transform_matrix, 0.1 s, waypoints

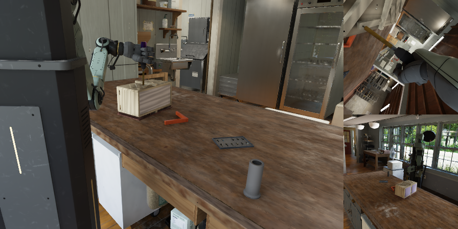R 542 -261 323, -57 -82 -9, 82 -57 -7, 0, tips 44 75 123, 27 48 79, 7 48 78, -13 44 72. Base. Camera -622 -312 425, 95 -3 -32, -3 -100 2
matrix: -0.008 0.820 -0.572 0.542 0.112 -0.568 -0.815 -0.261 -0.994 -0.070 -0.088 0.323; gripper: 0.000; thumb: 0.044 0.075 0.123; index: 0.027 0.048 0.079; middle: 0.007 0.048 0.078; ring: -0.013 0.044 0.072
base: 0.000 0.000 0.000

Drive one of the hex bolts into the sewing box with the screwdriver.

matrix: -0.018 0.818 -0.575 0.543 0.102 -0.571 -0.815 -0.261 -0.995 -0.073 -0.073 0.322; thumb: 0.043 0.078 0.122; index: 0.028 0.055 0.071; middle: 0.007 0.055 0.070; ring: -0.014 0.052 0.066
